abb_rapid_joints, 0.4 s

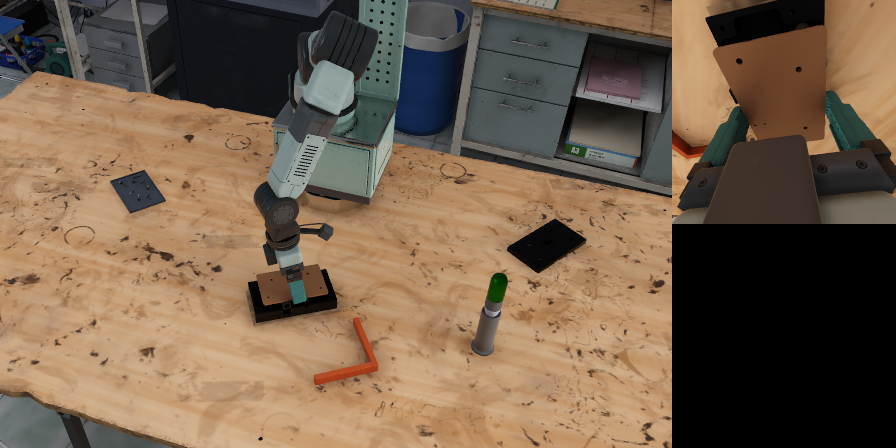R joints -27 54 -27 115 61 34 10, 405 40 64, -8 12 -99, -84 -54 0, 91. Camera 1398 423 1161, -72 -21 -66, -30 95 3
MoveAbsJ [-27.5,53.9,-26.9,115.1,61.3,33.6,9.9], vmax, fine, tool0;
g_MoveTo 90.6;

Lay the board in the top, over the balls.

MoveAbsJ [-27.2,54.1,-26.5,115.1,61.6,33.3,9.5], vmax, fine, tool0;
g_MoveTo 80.3;
